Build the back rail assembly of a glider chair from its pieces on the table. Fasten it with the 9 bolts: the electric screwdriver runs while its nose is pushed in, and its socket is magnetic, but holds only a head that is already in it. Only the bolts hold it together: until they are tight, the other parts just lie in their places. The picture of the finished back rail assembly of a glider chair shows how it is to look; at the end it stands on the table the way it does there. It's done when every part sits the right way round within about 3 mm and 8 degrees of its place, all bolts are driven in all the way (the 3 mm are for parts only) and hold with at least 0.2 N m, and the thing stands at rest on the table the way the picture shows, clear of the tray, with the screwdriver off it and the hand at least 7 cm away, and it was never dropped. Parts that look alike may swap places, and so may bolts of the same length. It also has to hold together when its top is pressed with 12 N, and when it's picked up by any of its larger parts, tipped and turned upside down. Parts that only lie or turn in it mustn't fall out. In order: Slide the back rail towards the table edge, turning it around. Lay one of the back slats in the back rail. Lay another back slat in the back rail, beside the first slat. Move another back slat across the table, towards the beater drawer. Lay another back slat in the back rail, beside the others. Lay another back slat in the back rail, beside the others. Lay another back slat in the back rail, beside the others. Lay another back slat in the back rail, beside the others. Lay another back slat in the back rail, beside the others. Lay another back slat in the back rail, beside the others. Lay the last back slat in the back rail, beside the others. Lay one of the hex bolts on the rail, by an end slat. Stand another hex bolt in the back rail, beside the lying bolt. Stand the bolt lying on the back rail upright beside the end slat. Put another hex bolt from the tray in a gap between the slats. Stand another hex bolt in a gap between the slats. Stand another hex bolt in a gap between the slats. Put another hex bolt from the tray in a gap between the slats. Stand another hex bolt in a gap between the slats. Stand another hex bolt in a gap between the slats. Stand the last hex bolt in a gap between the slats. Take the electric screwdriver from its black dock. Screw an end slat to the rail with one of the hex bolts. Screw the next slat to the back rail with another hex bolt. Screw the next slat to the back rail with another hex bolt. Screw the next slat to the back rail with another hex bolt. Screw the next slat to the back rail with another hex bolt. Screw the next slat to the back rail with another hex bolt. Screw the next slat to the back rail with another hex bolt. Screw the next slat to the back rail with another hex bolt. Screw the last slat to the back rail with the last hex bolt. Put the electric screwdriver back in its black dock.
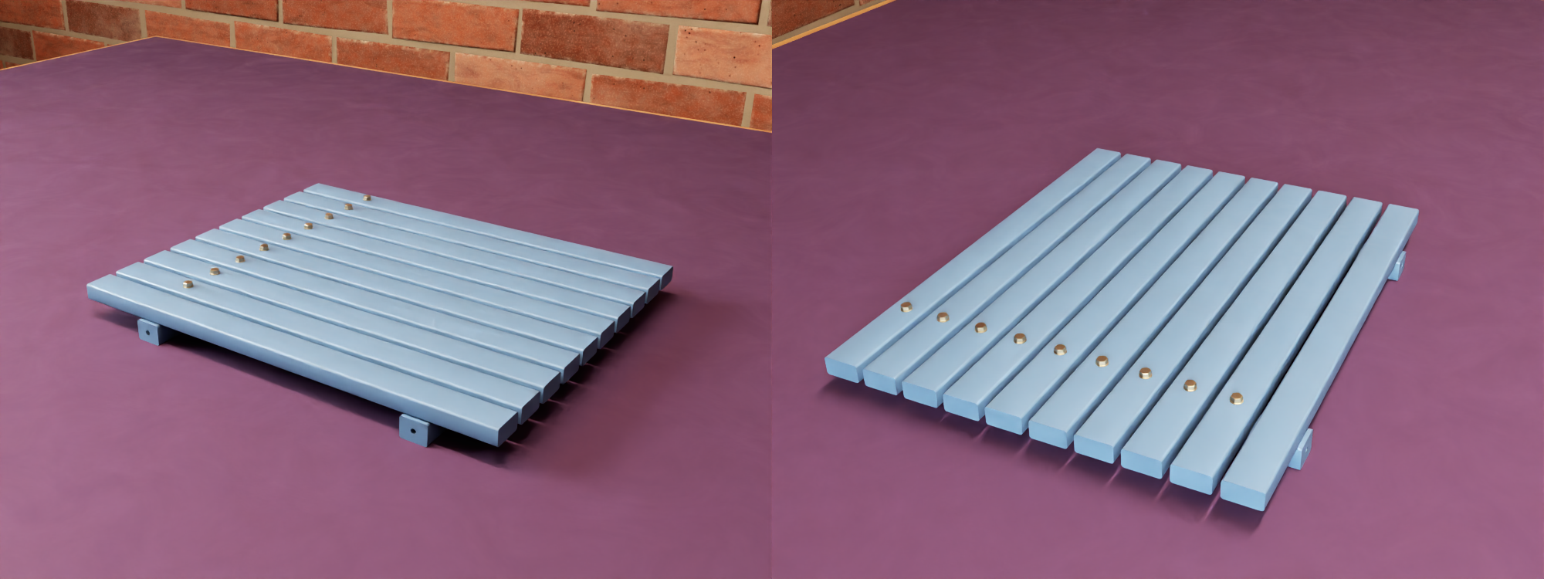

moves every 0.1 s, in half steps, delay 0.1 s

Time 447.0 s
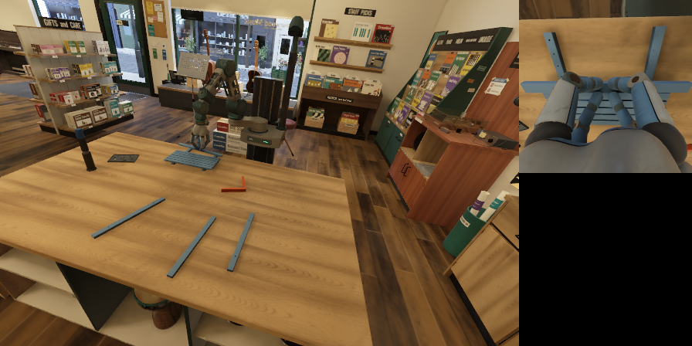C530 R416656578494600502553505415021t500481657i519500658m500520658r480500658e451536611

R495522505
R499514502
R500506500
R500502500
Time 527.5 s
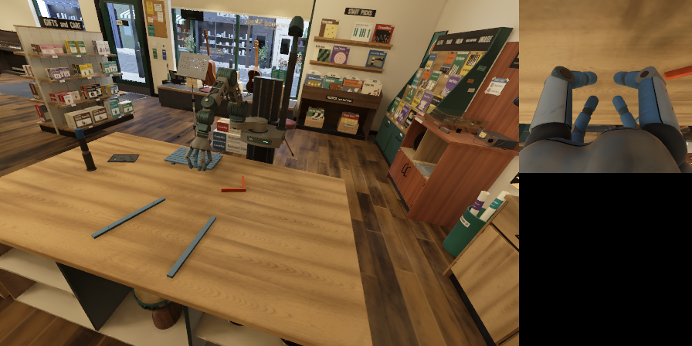C530 R432650502488592464551474418046t500468657i532500658m500532657r467500657e458544580

R541504409485502506500
R543504409485502506500
R545504408485502504500
R547502410485502504500
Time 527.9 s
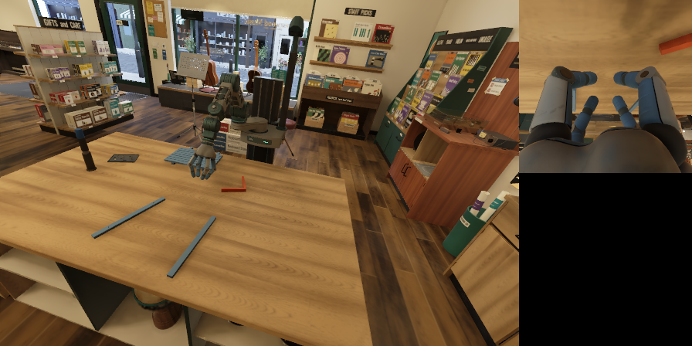C530 R440651482485588454551467420046t500468657i532500658m500532657r467500657e464549569

R549502409485502504500
R552502412485500504500
R553502416485500504500
R555502416485502504500
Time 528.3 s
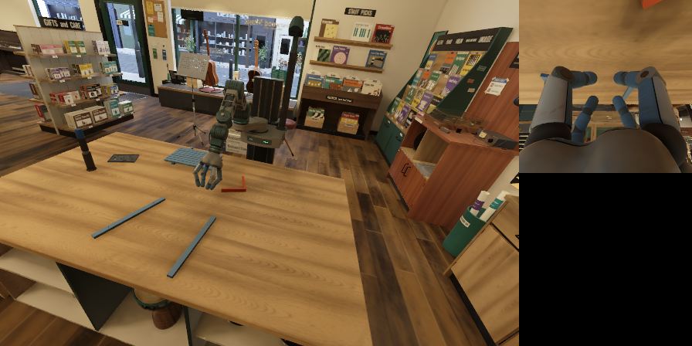C530 R451651462483582445551460424046t500468657i532500658m500532657r467500657e471556558

R556504413485502506500
R553504416485502506500
R548502420486502503500
R536500437488502503500
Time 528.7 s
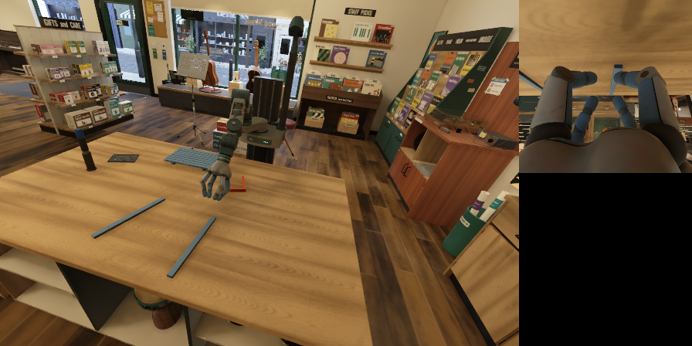C530 R464652442479575437551453428046t500468657i532500658m500532657r467500657e483567545

R525500459492500502500
R512498481
R502498493498500500500
R500500500
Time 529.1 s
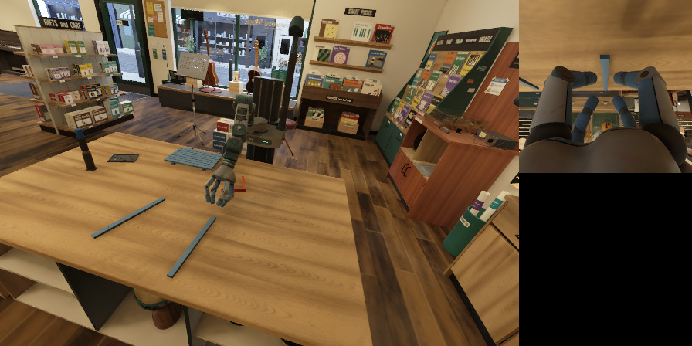C530 R467651436478572434551451429046t500468657i532500658m500533657r467500657e486570542

hold
hold
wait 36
R499502496
R496506491
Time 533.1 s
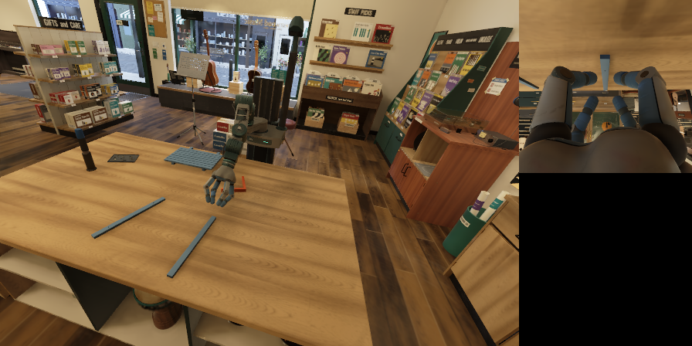C530 R467652436478572434552451430046t500468657i532500658m500533657r467500657e486571542

R493514479
R486522469
R486528460
R485530458
